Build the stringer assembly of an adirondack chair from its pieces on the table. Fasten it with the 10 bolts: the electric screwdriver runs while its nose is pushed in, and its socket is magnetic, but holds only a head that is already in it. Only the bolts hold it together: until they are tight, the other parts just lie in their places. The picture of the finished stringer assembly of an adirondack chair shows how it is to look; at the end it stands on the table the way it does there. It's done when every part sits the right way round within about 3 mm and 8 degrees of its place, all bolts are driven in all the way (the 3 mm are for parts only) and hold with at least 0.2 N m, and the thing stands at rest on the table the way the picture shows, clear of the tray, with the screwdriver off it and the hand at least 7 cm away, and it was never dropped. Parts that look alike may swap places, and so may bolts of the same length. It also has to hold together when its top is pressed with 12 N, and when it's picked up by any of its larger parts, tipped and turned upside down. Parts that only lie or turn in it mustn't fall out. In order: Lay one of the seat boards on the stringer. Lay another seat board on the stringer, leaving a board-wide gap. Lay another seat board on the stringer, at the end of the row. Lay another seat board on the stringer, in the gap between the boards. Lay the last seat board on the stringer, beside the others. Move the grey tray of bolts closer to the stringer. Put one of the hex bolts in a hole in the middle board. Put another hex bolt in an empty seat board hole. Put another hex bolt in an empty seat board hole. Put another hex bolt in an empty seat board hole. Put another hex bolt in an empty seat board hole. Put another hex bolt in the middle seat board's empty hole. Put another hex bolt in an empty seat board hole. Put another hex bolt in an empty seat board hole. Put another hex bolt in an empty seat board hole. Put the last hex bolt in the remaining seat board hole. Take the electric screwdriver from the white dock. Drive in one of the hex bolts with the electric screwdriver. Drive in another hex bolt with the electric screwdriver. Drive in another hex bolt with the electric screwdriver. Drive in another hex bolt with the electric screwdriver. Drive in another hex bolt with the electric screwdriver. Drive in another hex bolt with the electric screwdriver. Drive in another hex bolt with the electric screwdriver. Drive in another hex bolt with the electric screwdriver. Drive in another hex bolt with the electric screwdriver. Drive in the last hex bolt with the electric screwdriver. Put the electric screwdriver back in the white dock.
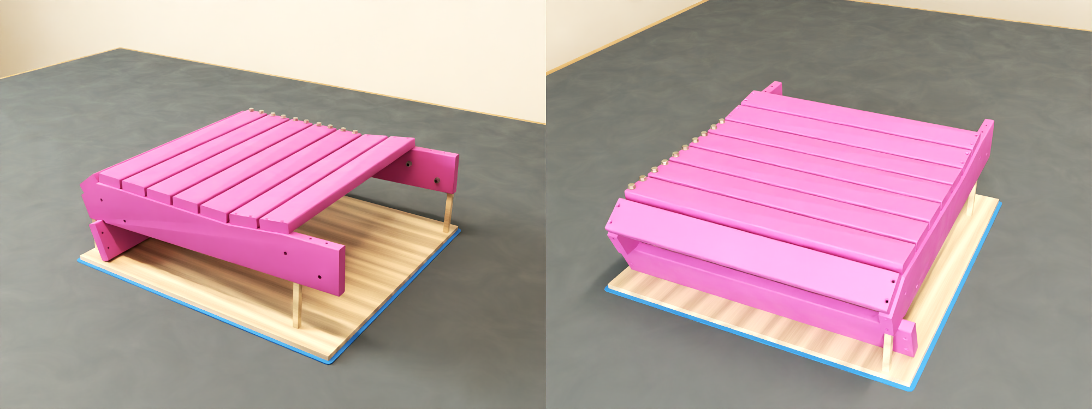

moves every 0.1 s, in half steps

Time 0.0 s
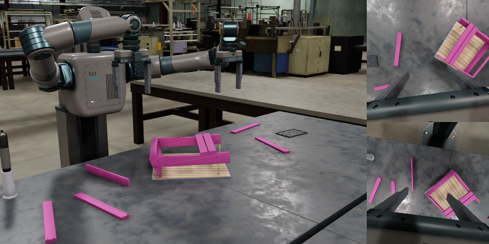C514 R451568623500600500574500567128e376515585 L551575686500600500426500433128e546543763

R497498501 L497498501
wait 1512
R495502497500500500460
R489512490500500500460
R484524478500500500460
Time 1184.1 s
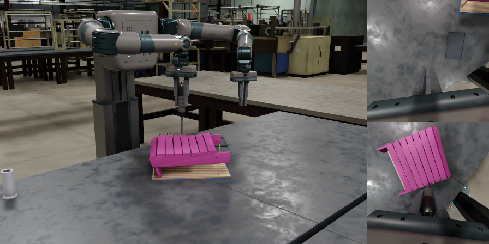C514 R498588669500600500410500543030e427516622 L577605745500600500403500477012e582516828

hold
R497506501
hold
hold
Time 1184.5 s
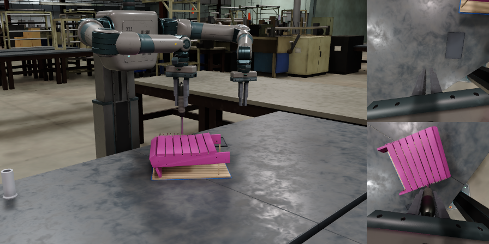C514 R498589669500600500410500543030e427516622 L577605745500600500403500477012e582516828

hold
R496504503
hold
R497506501
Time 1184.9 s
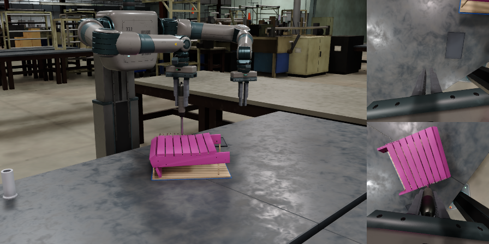C514 R498589669500600500410500543030e427516622 L577605745500600500403500477012e582516828

hold
hold
hold
hold
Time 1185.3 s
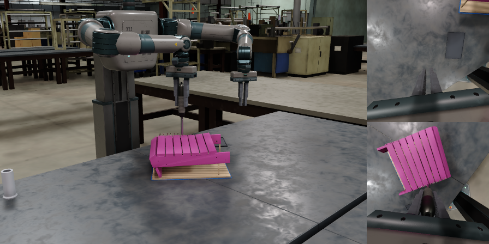C514 R498589669500600500410500543030e427517622 L577605745500600500403500477012e582516828

hold
hold
R496506500
hold
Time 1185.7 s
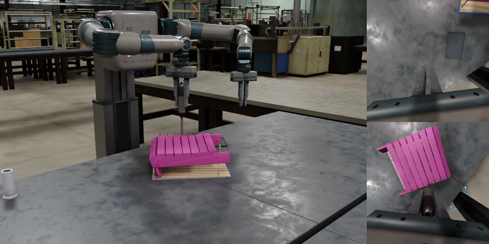C514 R498589669500600500410500543030e427517622 L577605745500600500403500477012e582516828

hold
hold
hold
hold
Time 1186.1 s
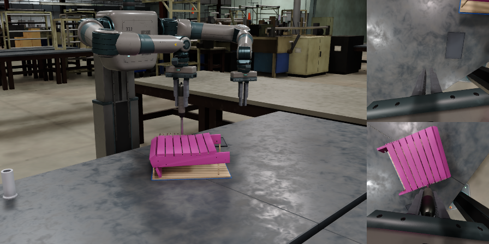C514 R498589669500600500410500543030e427517622 L577605745500600500403500477012e582516828

R498506499
hold
hold
hold
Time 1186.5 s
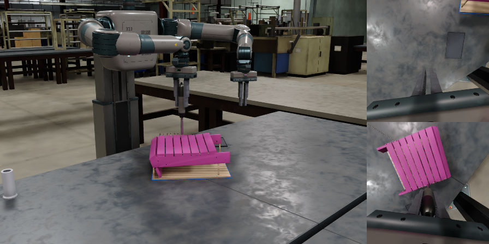C514 R498589669500600500410500543030e427517622 L577605745500600500403500477012e582516828

hold
hold
R497506501
hold
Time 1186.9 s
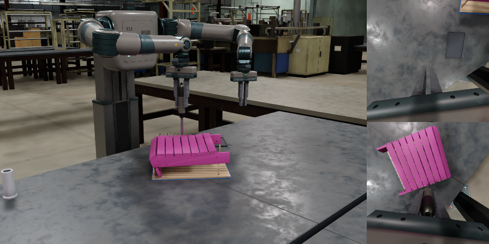C514 R498589669500600500410500543030e427517622 L577605745500600500403500477012e582516828

hold
hold
hold
hold
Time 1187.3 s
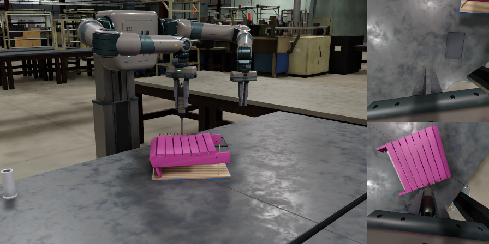C514 R498589669500600500410500543030e427517622 L577605745500600500403500477012e582516828

hold
hold
R497506501
hold
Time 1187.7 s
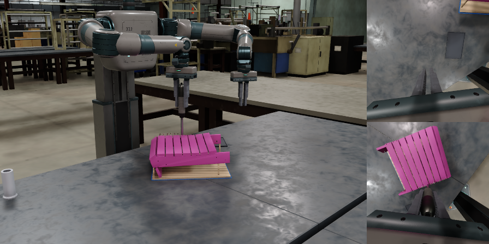C514 R498590669500600500410500543030e427517622 L577605745500600500403500477012e582516828

hold
hold
R497506501
hold
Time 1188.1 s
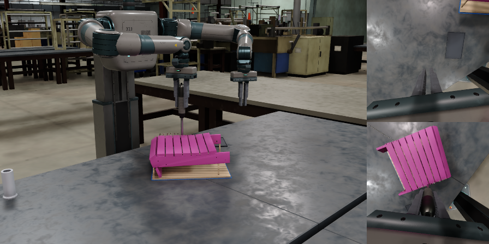C514 R498590669500600500410500543030e427517622 L577605745500600500403500477012e582516828

hold
hold
hold
hold
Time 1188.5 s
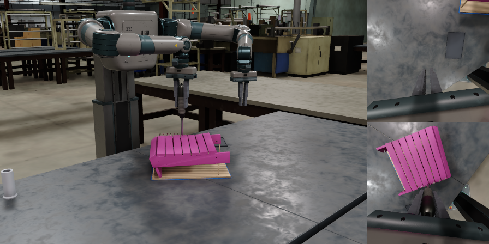C514 R498590669500600500410500543030e427517622 L577605745500600500403500477012e582516828

hold
hold
R496506500
R498506499
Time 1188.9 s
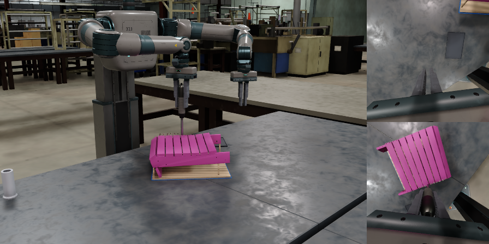C514 R498590669500600500410500543030e427517622 L577605745500600500403500477012e582516828

hold
R498500499
R498494499
R498492499
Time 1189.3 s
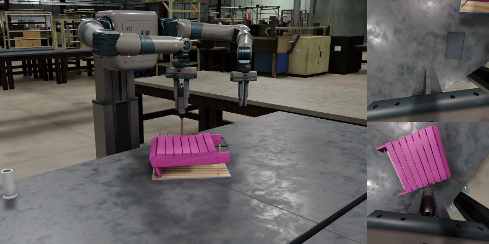C514 R498590669500600500410500543030e427517622 L577605745500600500403500477012e582516828

hold
hold
hold
hold
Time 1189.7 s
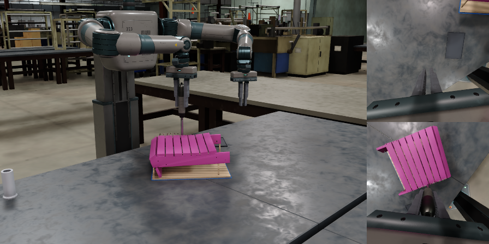C514 R498589669500600500410500543030e427517622 L577605745500600500403500477012e582516828

hold
hold
hold
hold
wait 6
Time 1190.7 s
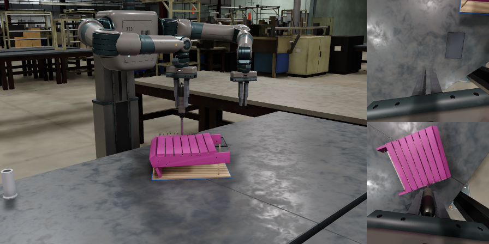C514 R498589669500600500410500543030e427517622 L577605745500600500403500477012e582516828

hold
hold
hold
hold
hold
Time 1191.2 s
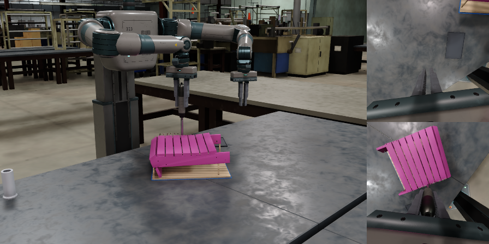C514 R498589669500600500410500543030e427517622 L577605745500600500403500477012e582516828

hold
hold
hold
hold
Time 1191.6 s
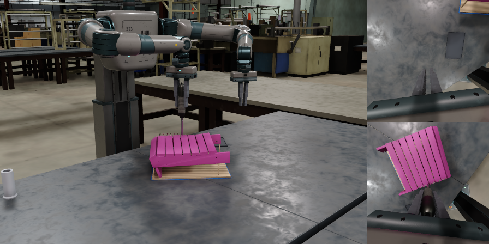C514 R498589669500600500410500543030e427517622 L577605745500600500403500477012e582516828

hold
hold
hold
hold
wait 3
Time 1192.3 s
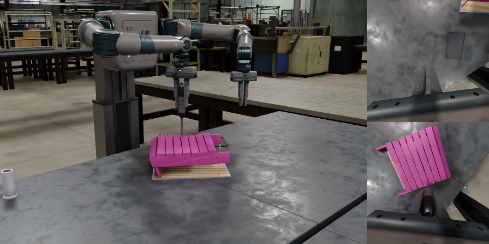C514 R498589669500600500410500543030e427517622 L577605745500600500403500477012e582516828

hold
hold
hold
hold
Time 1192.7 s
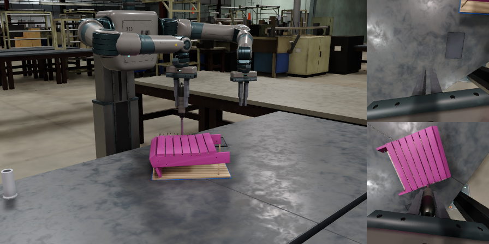C514 R498589669500600500410500543030e427517622 L577605745500600500403500477012e582516828

hold
hold
hold
hold
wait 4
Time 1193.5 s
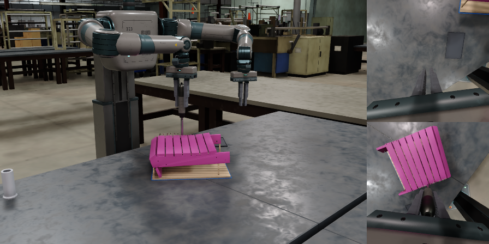C514 R498589669500600500410500543030e427517622 L577605745500600500403500477012e582516828

hold
hold
hold
hold
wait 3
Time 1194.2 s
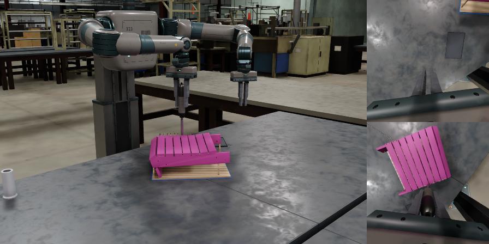C514 R498589669500600500410500543030e427517622 L577605745500600500403500477012e582516828

hold
hold
hold
hold
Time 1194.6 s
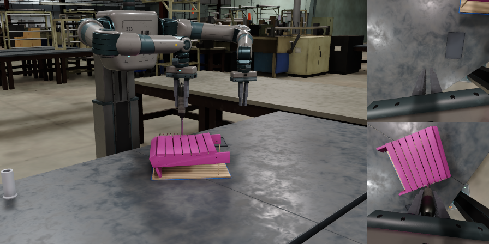C514 R498589669500600500410500543030e427517622 L577605745500600500403500477012e582516828

hold
hold
hold
hold
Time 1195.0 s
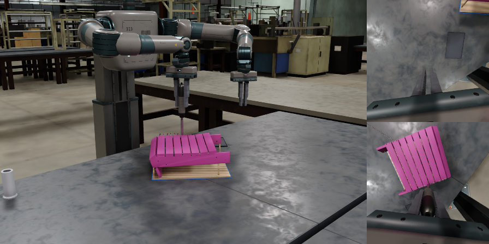C514 R498589669500600500410500543030e427517622 L577605745500600500403500477012e582516828

hold
hold
hold
hold
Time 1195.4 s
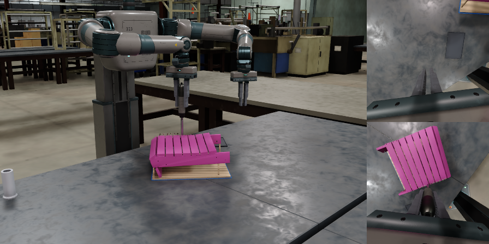C514 R498589669500600500410500543030e427517622 L577605745500600500403500477012e582516828

hold
hold
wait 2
R497494501
R497486501
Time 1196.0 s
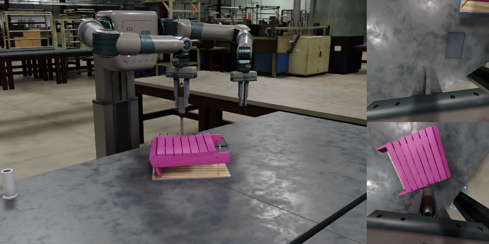C514 R498589669500600500410500543030e427517622 L577605745500600500403500477012e582516828

R496478500
R496472500
R487474498
R476480499
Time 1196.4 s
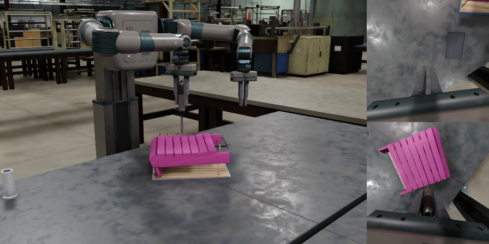C514 R498587669500600500410500543030e427515622 L577605745500600500403500477012e582516828

R470488498
R470496498
R478502500
R487506500
